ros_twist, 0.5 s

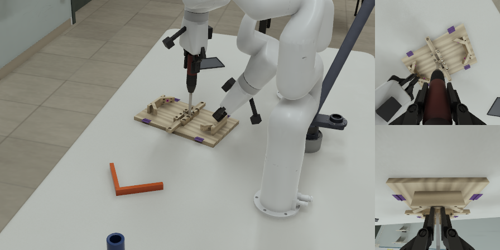R 280 10 75, 53 -15 -83, 29 96 1, 11. L 391 -21 222, 3 2 -100, 70 -71 1, 34. Camera 65 1464 896, 19 -84 -51, -97 -24 4

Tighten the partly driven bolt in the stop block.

right_twist: {linear: {x: 0.000, y: 0.000, z: 0.000}, angular: {x: 0.00, y: 0.00, z: 0.00}}
right_gripper: {position: 0.011}
left_twist: {linear: {x: 0.000, y: -0.003, z: 0.017}, angular: {x: 0.00, y: 0.00, z: 0.00}}
left_gripper: {position: 0.000}
